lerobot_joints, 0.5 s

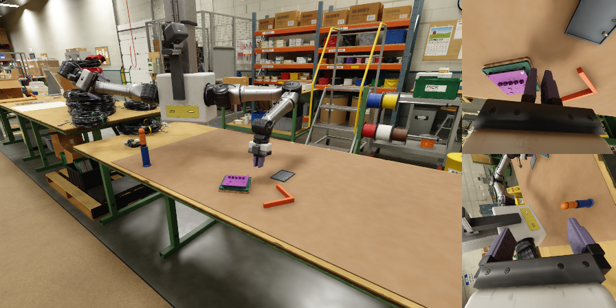R joints 126 78 -105 114 -21 78 6, 365 -280 425, -20 84 -50, 44 -38 -82, 92. L joints 65 99 -87 122 82 -62 7, 325 500 85, 12 -6 -99, 31 95 -1, 12. Torso joints 261. Base. Camera 1393 707 537, -89 -29 -35, -30 96 -2
{"right_j1.pos": 125.5, "right_j2.pos": 77.5, "right_j3.pos": -104.5, "right_j4.pos": 114.2, "right_j5.pos": -20.8, "right_j6.pos": 77.7, "right_j7.pos": 6.0, "right_grip.pos": 98, "left_j1.pos": 64.8, "left_j2.pos": 99.1, "left_j3.pos": -86.7, "left_j4.pos": 122.3, "left_j5.pos": 81.6, "left_j6.pos": -62.1, "left_j7.pos": 6.9, "left_grip.pos": 13, "t1.pos": 261.3, "forward.pos": 0.0, "left.pos": 0.0, "turn_left.pos": 0.0}

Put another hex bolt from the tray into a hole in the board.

{"right_j1.pos": 125.5, "right_j2.pos": 77.5, "right_j3.pos": -104.5, "right_j4.pos": 114.2, "right_j5.pos": -20.8, "right_j6.pos": 77.8, "right_j7.pos": 6.0, "right_grip.pos": 98, "left_j1.pos": 64.0, "left_j2.pos": 96.4, "left_j3.pos": -84.1, "left_j4.pos": 116.2, "left_j5.pos": 86.1, "left_j6.pos": -74.9, "left_j7.pos": 20.5, "left_grip.pos": 13, "t1.pos": 261.3, "forward.pos": 0.0, "left.pos": 0.0, "turn_left.pos": 0.0}
